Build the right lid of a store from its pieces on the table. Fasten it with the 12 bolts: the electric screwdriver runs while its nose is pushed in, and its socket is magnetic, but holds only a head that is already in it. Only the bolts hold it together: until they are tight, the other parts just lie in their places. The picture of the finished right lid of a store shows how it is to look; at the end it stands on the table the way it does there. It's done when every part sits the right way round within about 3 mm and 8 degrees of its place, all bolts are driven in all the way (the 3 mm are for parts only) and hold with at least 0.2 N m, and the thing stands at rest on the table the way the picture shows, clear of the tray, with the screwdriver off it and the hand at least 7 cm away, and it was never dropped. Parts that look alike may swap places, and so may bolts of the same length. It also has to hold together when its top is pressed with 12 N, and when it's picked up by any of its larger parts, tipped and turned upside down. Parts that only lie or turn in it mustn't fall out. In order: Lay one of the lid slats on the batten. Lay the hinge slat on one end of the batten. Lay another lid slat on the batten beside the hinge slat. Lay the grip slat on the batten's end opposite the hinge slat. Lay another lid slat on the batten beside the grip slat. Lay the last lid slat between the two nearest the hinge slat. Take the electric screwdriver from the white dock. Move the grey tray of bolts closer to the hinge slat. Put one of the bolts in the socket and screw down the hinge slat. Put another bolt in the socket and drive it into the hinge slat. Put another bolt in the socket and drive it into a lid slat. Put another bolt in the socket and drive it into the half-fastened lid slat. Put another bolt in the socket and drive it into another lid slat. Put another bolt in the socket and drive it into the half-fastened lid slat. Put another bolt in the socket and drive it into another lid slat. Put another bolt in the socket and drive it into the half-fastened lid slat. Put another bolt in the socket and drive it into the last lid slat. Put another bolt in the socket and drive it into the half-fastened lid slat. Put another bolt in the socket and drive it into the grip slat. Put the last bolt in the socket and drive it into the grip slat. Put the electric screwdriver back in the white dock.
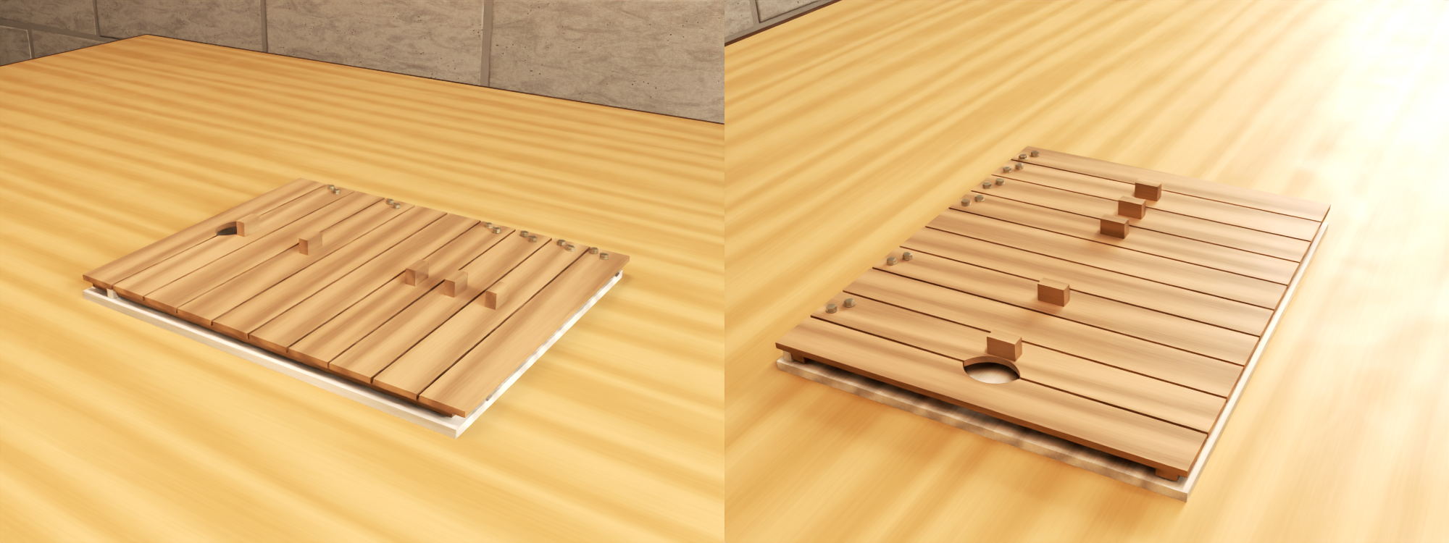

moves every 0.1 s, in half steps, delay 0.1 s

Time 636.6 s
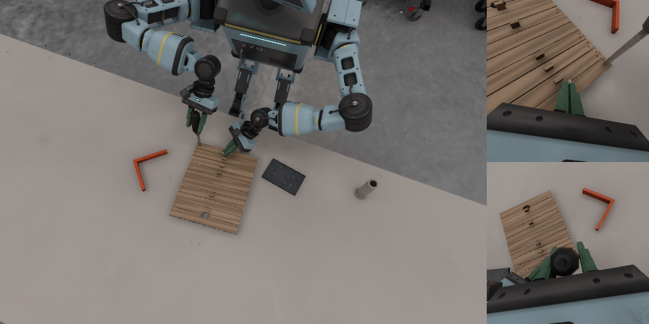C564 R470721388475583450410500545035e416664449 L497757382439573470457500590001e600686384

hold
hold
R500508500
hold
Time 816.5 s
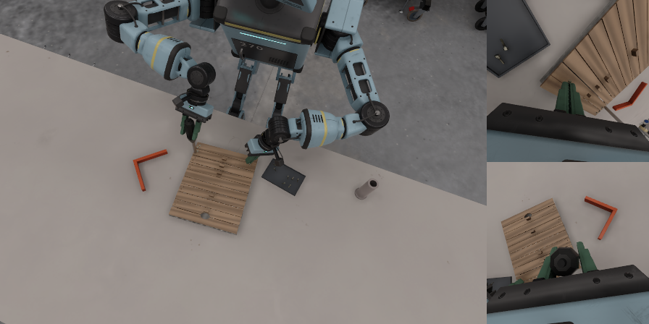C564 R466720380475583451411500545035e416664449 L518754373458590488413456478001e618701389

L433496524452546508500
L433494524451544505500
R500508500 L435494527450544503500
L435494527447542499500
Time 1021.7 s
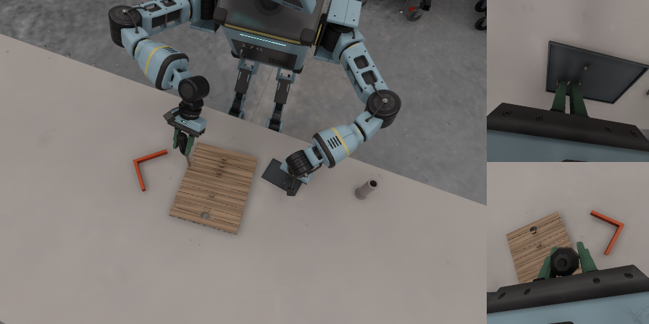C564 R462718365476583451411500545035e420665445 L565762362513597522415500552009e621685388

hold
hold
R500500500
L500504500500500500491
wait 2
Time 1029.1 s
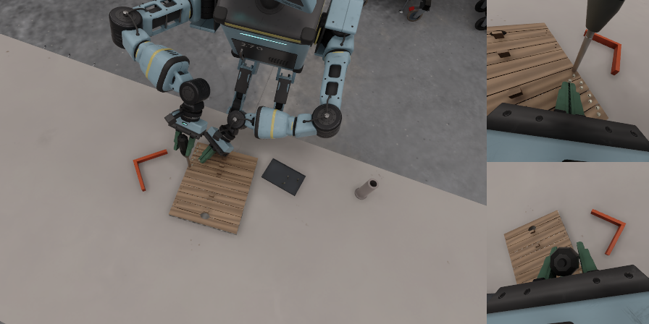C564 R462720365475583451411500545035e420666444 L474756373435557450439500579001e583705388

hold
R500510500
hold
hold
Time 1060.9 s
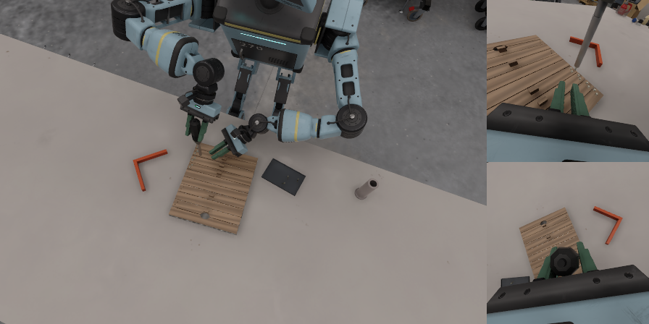C564 R473706370476584451411500545035e424657443 L487749375421549463456498590012e604701387

R492500488 L604506468524464481497
R483506472 L606506467527462480500
R474510456 L608506468524462481500
R464514442 L607506470521460482500
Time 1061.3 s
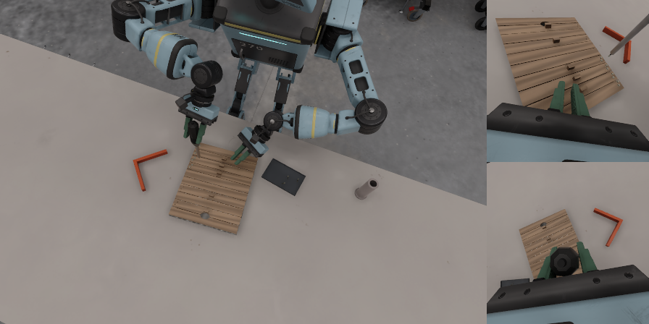C564 R471706367475584451411500545035e425658442 L509750370439565455435491575013e616694387

R456516428 L609506470520458482500
R455516426 L609504470518458481500
R459514432 L610502468515456482504e542474513
R470514448 L607502471513456483500
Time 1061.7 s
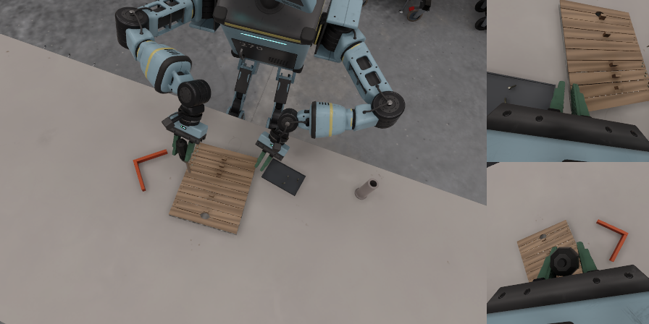C564 R462710353475584451411500545035e427663439 L532752364463578451414491551013e628688390

R481516465 L606502473511458483500
R490516481 L590506476509464486497
R498518495 L565518481506472489500
R500514500 L536526490505484493500
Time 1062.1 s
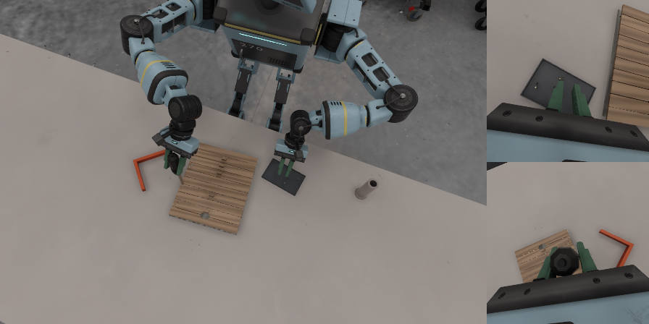C564 R457714344475584451411500545035e429666436 L554752358486586450403498523015e636685394

R500508500 L514526497501494496500
L503518497
L500508500
R501498503
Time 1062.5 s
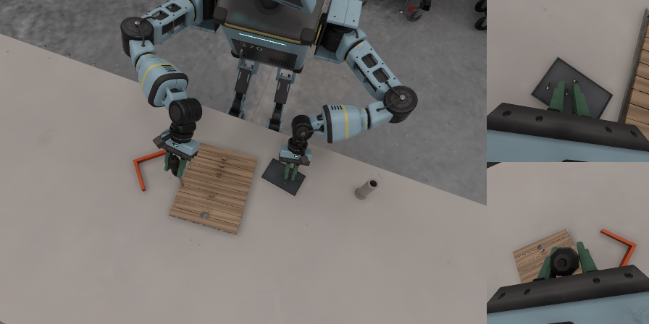C564 R457717344476584451411500545035e429668436 L559757357493587451401500515014e636687394

hold
hold
hold
hold
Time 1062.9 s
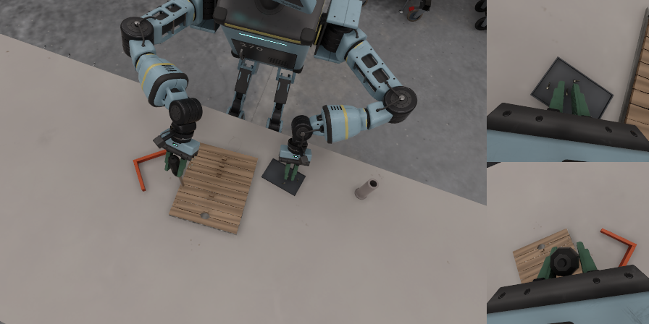C564 R458717344475584451411500545035e429668436 L559758357493587451401501516014e636688394

hold
hold
hold
hold
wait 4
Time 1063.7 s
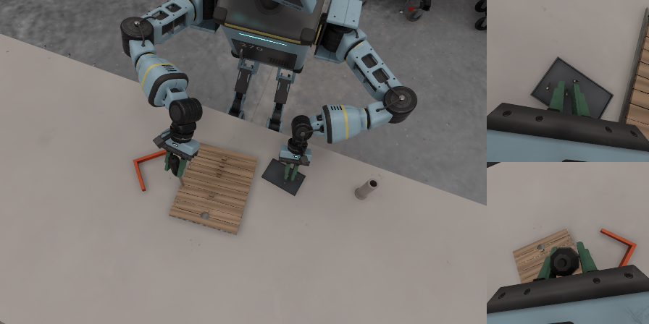C564 R458717344475584451411500545035e429668436 L559758357493587451401501516014e636688394

hold
hold
hold
hold
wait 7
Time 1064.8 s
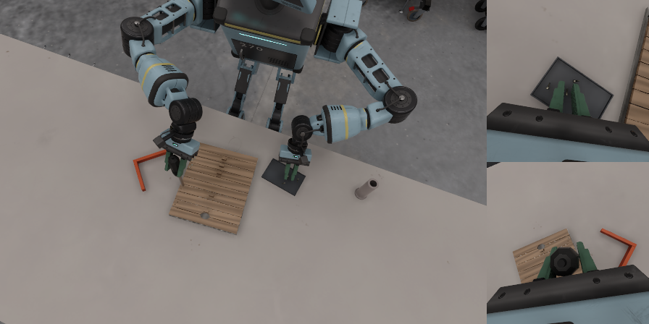C564 R458717344475584451411500545035e429668436 L559758357493587451401501516014e636688394

hold
hold
hold
hold
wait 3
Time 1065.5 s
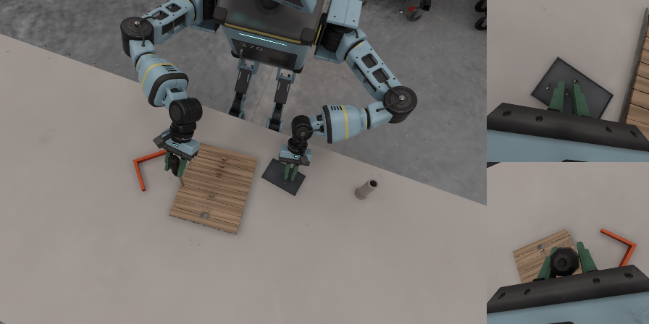C564 R458717344475584451411500545035e429668436 L559758357493587451401501516014e636688394

hold
hold
hold
hold
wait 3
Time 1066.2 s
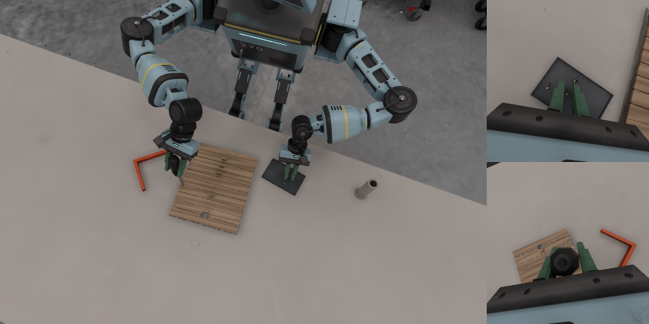C564 R458717344475584451411500545035e429668436 L559758357493587451401501516014e636688394

hold
hold
hold
hold
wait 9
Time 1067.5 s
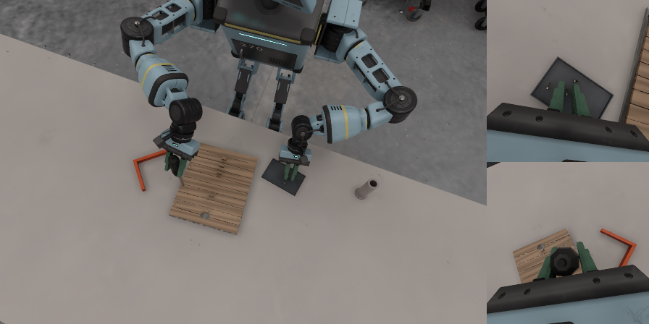C564 R458717344475584451411500545035e429668436 L559758357493587451401501516014e636688394

hold
hold
hold
hold
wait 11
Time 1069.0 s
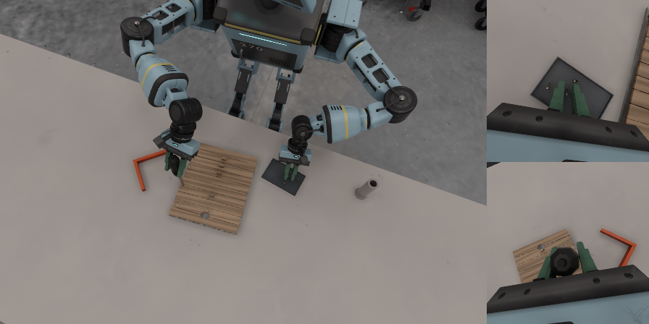C564 R458717344475584451411500545035e429668436 L559758357493587451401501516014e636688394

hold
hold
hold
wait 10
L500502500500500500497
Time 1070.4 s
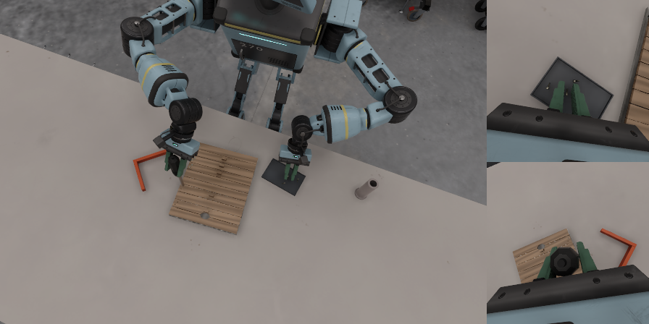C564 R458717344475584451411500545035e429668436 L559758357493587451401501516014e636688394

R500500500 L498504499500500500507
L498508499
R500500500 L498514499
R500500500 L499516502
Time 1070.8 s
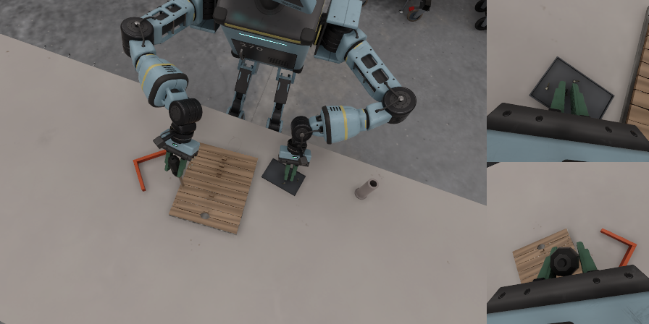C564 R457717344475584451411500545035e429668436 L559759357493587451401501516011e636688394

L499514502
R500500500 L500508500500500500503e496498499
L500504500
R500500500 L500504500500500500495
